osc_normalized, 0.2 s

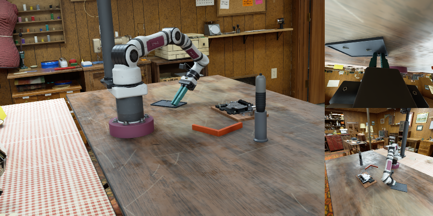R 274 267 17, -68 -20 -70, 28 -96 0, 10. Camera -315 -1402 450, 29 92 -25, 95 -32 -7

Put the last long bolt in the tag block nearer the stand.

[0.001, -0.004, -0.007, 0.000, 0.000, 0.000, 0.74]
